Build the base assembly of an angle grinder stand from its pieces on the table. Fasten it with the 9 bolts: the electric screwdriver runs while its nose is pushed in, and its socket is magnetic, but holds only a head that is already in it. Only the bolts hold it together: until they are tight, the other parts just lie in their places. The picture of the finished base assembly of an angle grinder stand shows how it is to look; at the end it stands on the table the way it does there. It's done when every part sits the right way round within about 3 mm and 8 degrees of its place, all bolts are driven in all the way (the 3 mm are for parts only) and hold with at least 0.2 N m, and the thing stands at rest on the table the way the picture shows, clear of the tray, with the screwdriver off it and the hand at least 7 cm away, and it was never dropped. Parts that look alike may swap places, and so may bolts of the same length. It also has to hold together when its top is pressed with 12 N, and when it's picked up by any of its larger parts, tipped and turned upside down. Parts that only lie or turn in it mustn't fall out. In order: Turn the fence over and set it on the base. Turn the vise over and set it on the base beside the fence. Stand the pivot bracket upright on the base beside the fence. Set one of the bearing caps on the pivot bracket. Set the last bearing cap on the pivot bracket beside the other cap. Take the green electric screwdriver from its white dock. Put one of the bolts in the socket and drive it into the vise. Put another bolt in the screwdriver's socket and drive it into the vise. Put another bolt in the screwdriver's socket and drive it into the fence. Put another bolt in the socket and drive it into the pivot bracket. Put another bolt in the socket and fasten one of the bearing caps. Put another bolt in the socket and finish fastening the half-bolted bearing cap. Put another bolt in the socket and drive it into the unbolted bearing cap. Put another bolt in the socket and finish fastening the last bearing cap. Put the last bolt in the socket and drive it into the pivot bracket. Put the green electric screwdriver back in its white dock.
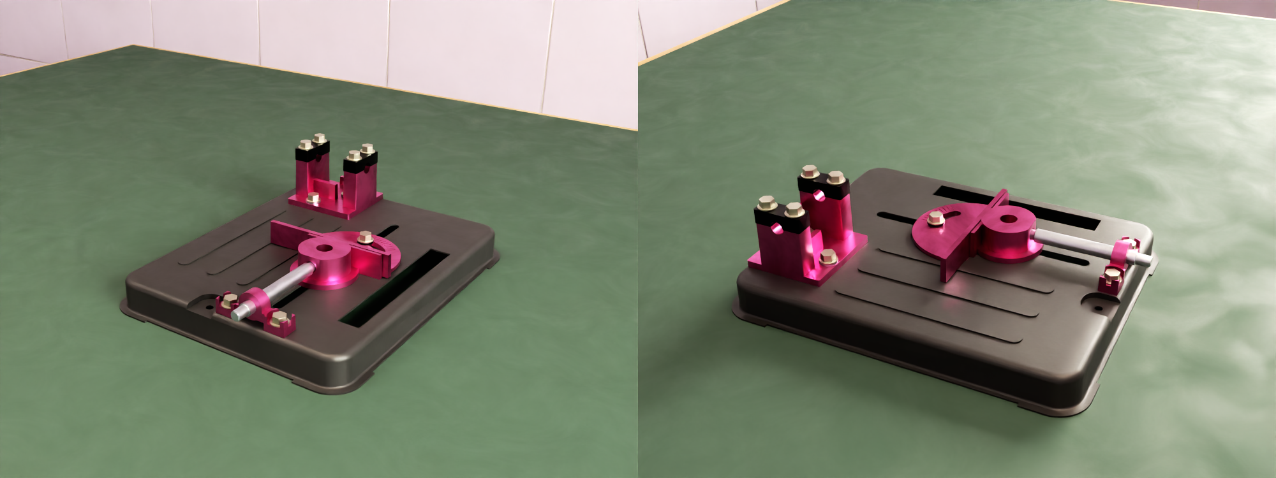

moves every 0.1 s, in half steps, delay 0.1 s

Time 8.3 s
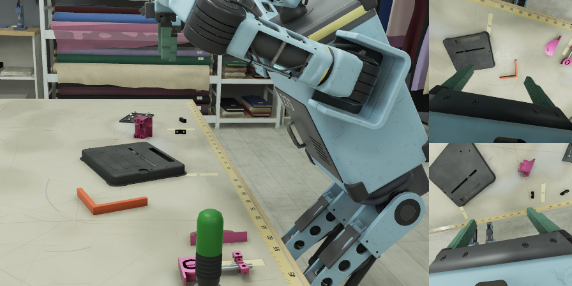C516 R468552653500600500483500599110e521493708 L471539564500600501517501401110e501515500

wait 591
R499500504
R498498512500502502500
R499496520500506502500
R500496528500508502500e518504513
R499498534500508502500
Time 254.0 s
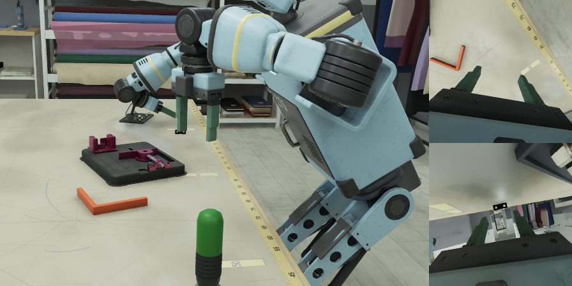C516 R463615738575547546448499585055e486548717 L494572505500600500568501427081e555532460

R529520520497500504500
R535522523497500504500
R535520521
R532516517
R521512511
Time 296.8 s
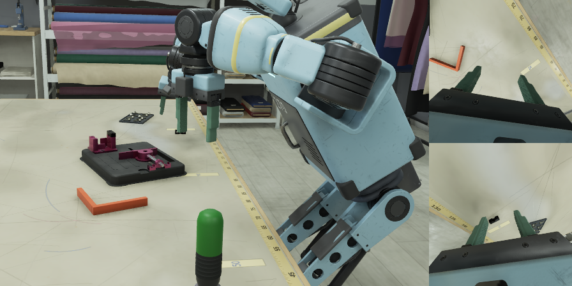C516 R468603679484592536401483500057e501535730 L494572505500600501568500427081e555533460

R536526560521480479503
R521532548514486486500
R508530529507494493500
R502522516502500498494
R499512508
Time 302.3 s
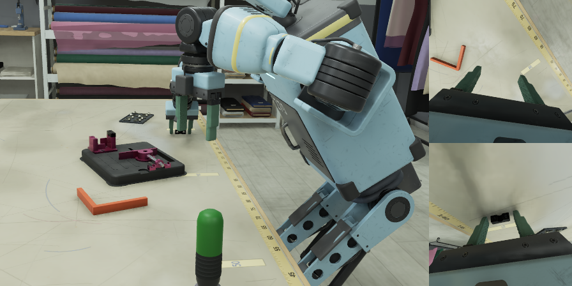C516 R473623699493586550401500486054e508545736 L494573505500600501568500427081e555533460

R502504502500500500460 Le502492498
R504504501500500498490e504508503
R502504500500500498490
R504504503500500498490
hold
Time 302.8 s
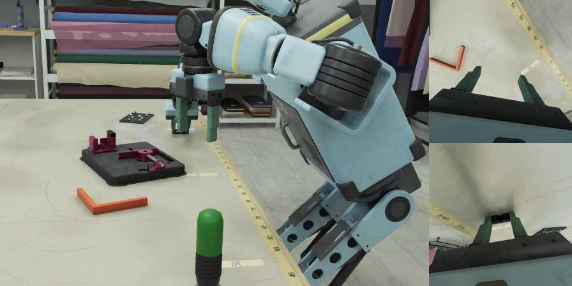C516 R473623699493586550401500486038e508547736 L494572504500600500568501427081e555533460

hold
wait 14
R502502502 L499500506502500502503
R502496502 L498498516506498503500
R502486498500502498500 L496496530511496506488
R499472490498506498500 L493494549517494509500
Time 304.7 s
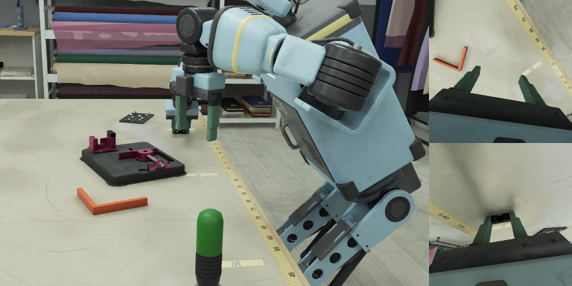C516 R473623699493586550401501486038e509547736 L494572507498600503569504428084e555533460

R497462475496512497500 L489492565525492512479
R500458458497522495500 L483492576531492512500
R503460440495532491500 L480490580533490513491
R501466425495538489500 L480490582533490513500e496498501
R498468419496542487500e434474442 L482492580533490513491
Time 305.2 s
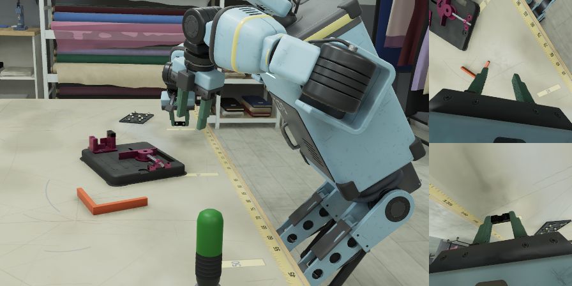C516 R473613688507588547400505506038e502543731 L490570526486595527573528438053e553534460

R498462419496542485500 L482490580534490513500
R498458417498542486500 L482488580536490513491
R502464415500542486500 L480490582534492513500
R504466416502542486500 L480490584535492511495
R506466414504542484500e459486437 L480486584537492511500e477500507
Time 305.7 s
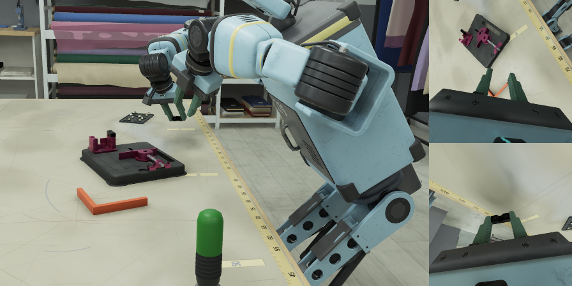C516 R473602665535586538412517544038e485538715 L484567548472580553573554457030e550534461

R504466414507542483500 L480484582537492511500
R500468415507542483500 L482484582535492509500
R498468417507540481500 L487486579533492509500
R496464417509538481500e473492435 L488486571531494509500
R496464415513538482500 L492490555527496506503e474502512
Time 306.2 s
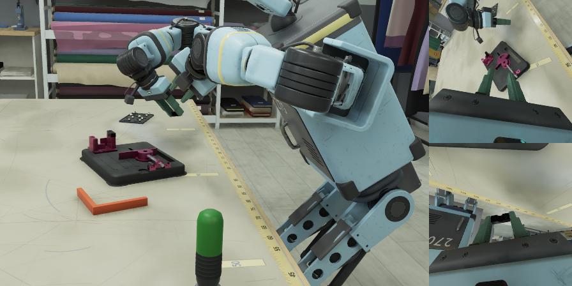C516 R474593642561575524439526575038e475536698 L480563570461557572570569482030e541535463

R498464413513538480500 L495492538520498505500
R500466413513536478500 L495494521512498504496
R500464413515536478500e483502433
R500464415518534476500 L500500502
R500464415518532476500
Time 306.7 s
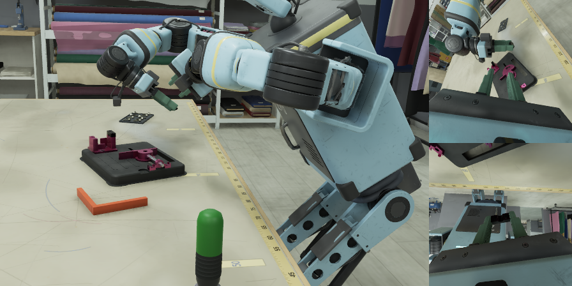C516 R473583618580559509473522594038e470535679 L478561577459547578568573492029e537535466

R500464415518532474500
R500460415518530472500e494524441
R500462419518528472500e496540447
R499466425518524474500e497544451
R499472437517520478500
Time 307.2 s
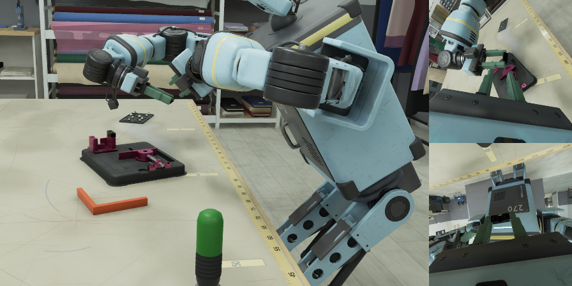C516 R473572595593537494504507600038e468541662 L478561577459547578568573492029e537535466

R499476453512514486500
R498482471505508491500
hold
hold
R500502500500502500500
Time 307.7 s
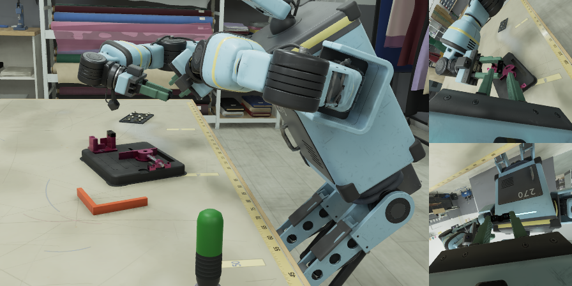C516 R473568586595528488513498599038e468548654 L478561577459547578568573492029e536536466

R500500500
hold
hold
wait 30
L497502504
L494506513501500496500
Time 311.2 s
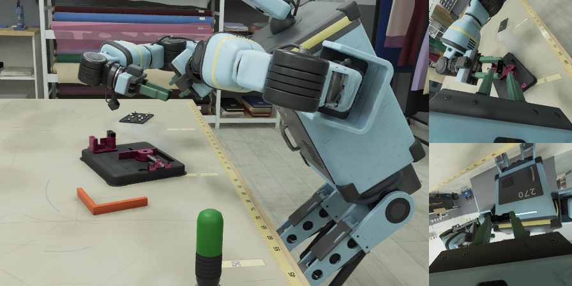C516 R473568586595528487514498599038e468548655 L478561578459547578568573492029e536536466

L488510525501500492500
L481516534499498492500
L480520538499498494500
L483520534
L486514524500500498500
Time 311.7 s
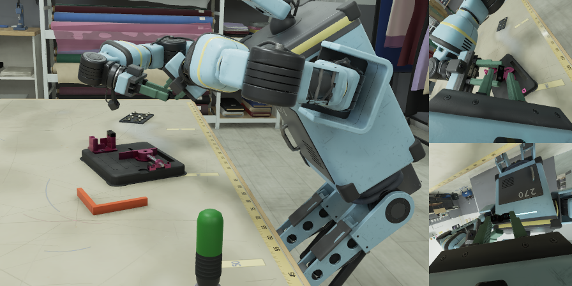C516 R473568586595528487514498599038e468548655 L474565585461549578572569493029e527535471

L492510515
L495504507
hold
hold
L500500500500500500471
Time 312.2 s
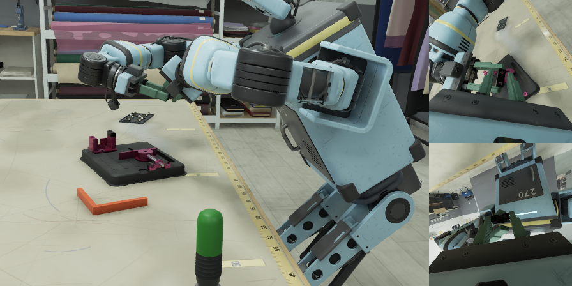C516 R473568586595528487514498599038e468548655 L473567588461549578572569493029e523536474

hold
hold
hold
hold
hold
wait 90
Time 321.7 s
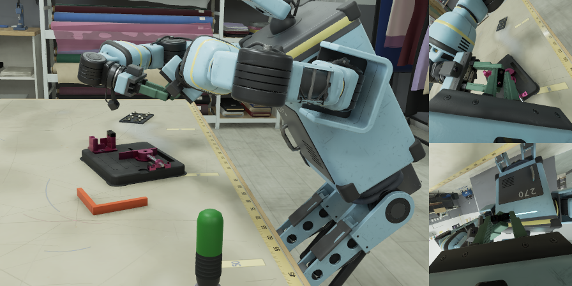C516 R473568586595528487514498599038e468548655 L473567588461549578573568493015e523536474

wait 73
R502502500500498502514
hold
hold
R500500500500500500500
R498500500e500508500
R498498500 Le502494500
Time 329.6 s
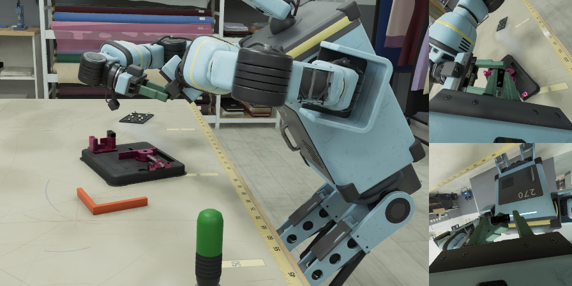C516 R473568586595528488513498599052e468548654 L473567588461549578572569493015e523536474

R496498499
R494496501
R493496505500500502500 L504500499
R494500511501500504500 L511504495
R495500523503500508500 L521508495
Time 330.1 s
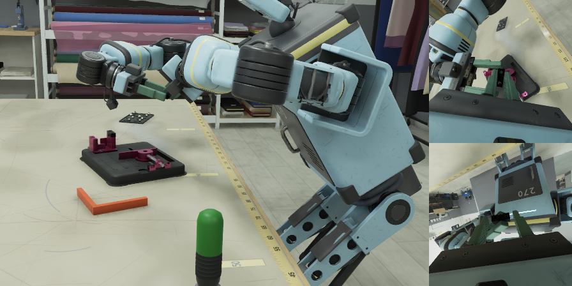C516 R472568587595529488513498599052e467550654 L473567588461549578572569493015e523535474

R496504542504500517500 L535512495
R495506560502500527500 L535516499501498496500
R495508574503500533500 L518520505501494492500
R494506586505500537500 L492526515502490486500
R493504590507500537500e517456593 L460530527503486480500
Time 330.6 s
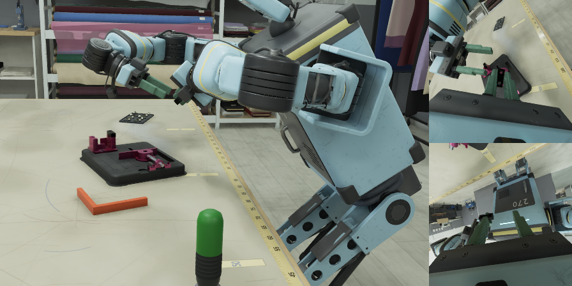C516 R471569599588546489514498599052e467544669 L480571588461550577575566495015e525539472

R493502588507500537500 L434530535504482474500
R496506584505500537500 L418530537504480472500e440504554
R496506580505500537500 L410530536504480472500
R496502582507500537500 L408532537504478474500
R496502582507500535500 L409532539504476474500
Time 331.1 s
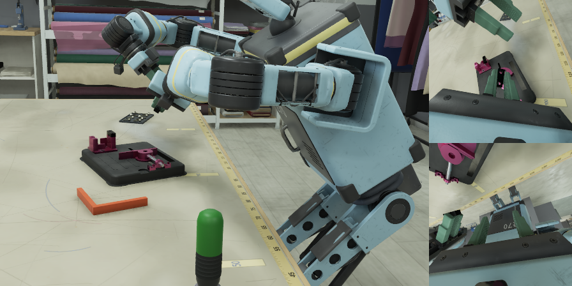C516 R469570623566575491515499599052e474534693 L462579596462556573588547510015e511541484

R494502584505500535500 L413530540504476472500e452510570
R492502586507498537500 L414528538504476472500
R492504586507498537500 L412528536503476476500
R492506586505500537500 L412530536503476476500
R489502587505500537500 L409524541503474476500
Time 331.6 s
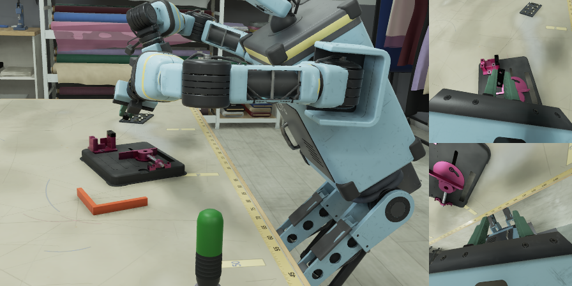C516 R468571646536593496515498599052e487531714 L438587607462564567592523531015e497545504

R490500585507500535500 L415526540503474476500
R493502578505500533500 L422530535503476480500
R495502562504500527500 L437534527502482484500
R495500546503500519500 L457536518503486490500
R498500526503500510500 L475532508503490494500
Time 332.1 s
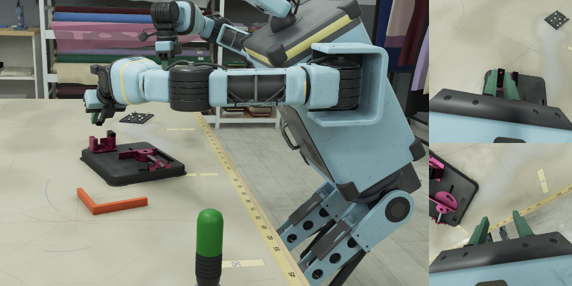C516 R465572668505600500516500599052e503535731 L416595617463570561587502550015e490552527

R501500510 L488524500500496498500
L496514499
hold
hold
hold
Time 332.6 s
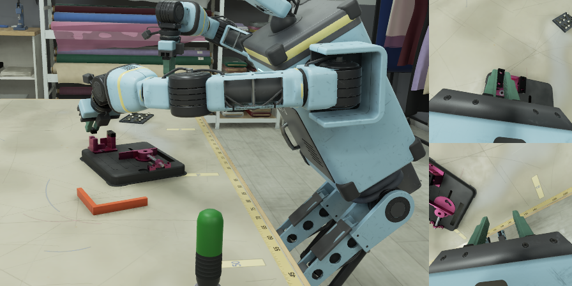C516 R465572671500600501516499599052e506536733 L413601618462570560584500554015e490556532

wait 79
L502506500
L504514499498500500500
L504518499496500497500
L502516500
L502512500
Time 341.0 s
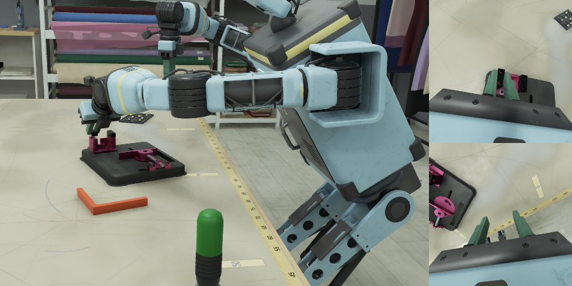C516 R465572671500600501516499599052e506536733 L413603618462571559584500554015e490556532

L500508500
hold
hold
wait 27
L500500500500500500514
L500500500500500500511
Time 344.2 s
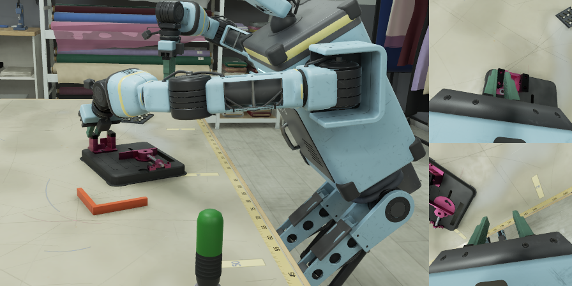C516 R465572671500600501516499599052e506536733 L413605618463572559584500554015e490557533

hold
hold
hold
L503494494
L508486489
L512476484
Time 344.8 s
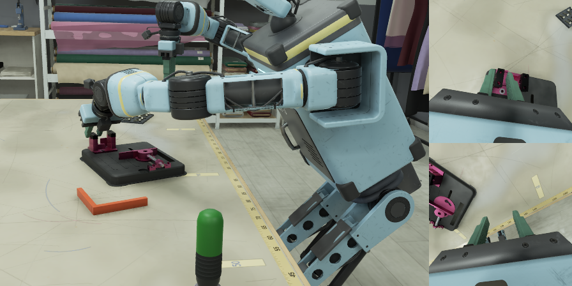C516 R465572671500600501516499599052e506536733 L414605618463572559584500554026e490557532

L515466480
L513456482
L510452485
L505460491
L501470496
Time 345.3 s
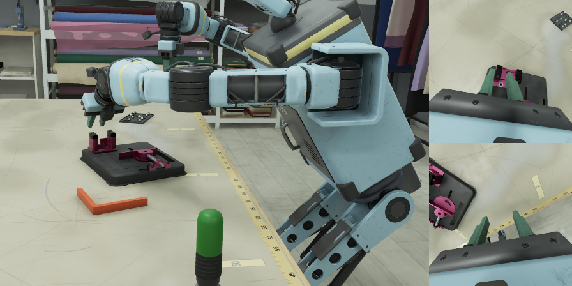C516 R465572671500600501516499599052e506536733 L417595613463572559584500554026e490551524

L500484498
hold
hold
hold
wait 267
L501500494
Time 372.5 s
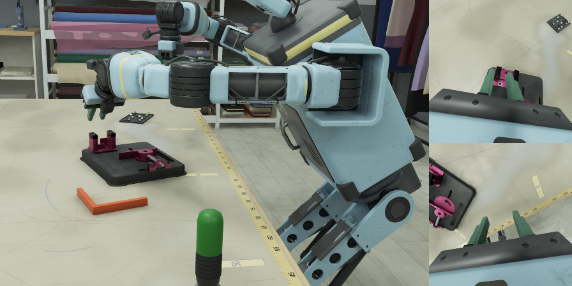C516 R465572671500600501516499599052e506536733 L417591612463572559584500554026e491549523

L507498483501496496500
L513496467501492490503
L522492449502486486500
L530488430503480482500
L539486413501476478503
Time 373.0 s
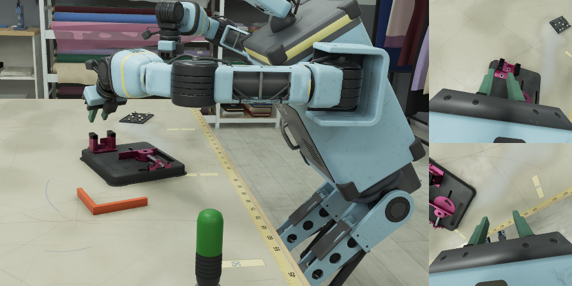C516 R465572671500600501516499599052e506536733 L421590603464574557579493560029e492547517

L542486405501476476505e533472422
L542484407504474474500
L539482409503474476503
L540484407501474476500
L540488403501474476503
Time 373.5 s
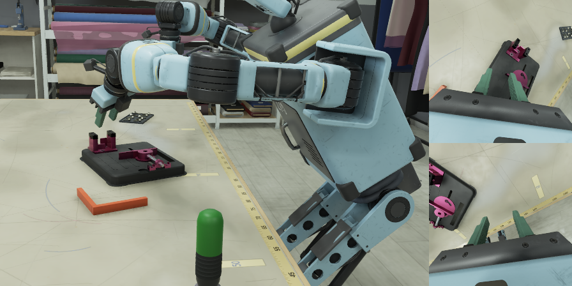C516 R465572671500600501516499599052e506536733 L432585578467580551559476577037e502541496

L539486400501472478500e551480439
Re498500500 L538486402501472478500
L538488406501472478500
L540494407499472478505
L540480403499472480500
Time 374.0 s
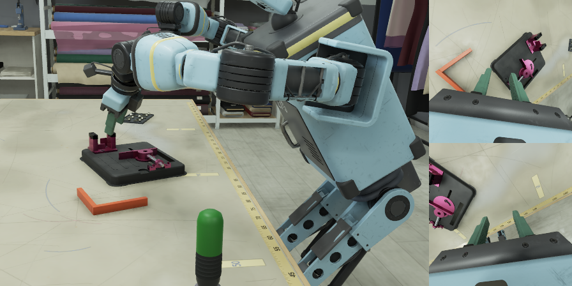C516 R465572671501600501516499599052e506536733 L443582552472585544531465588045e516537479

L543482399499472480503
L541482399499470480500e562488460
Re500498498 L539484400499470480500
L539486399499470482500
L539484400498470484505
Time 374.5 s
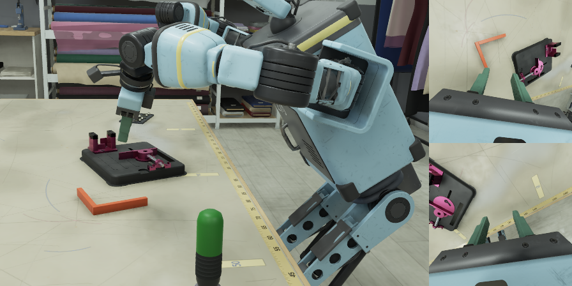C516 R465572671500600501516499599052e506537733 L454577525477590536498462593048e532535468

R500502500 L538490402499470482500
L534486404498470484503
L536488404496468483500
L540488403496468483500
L540488405496468485500
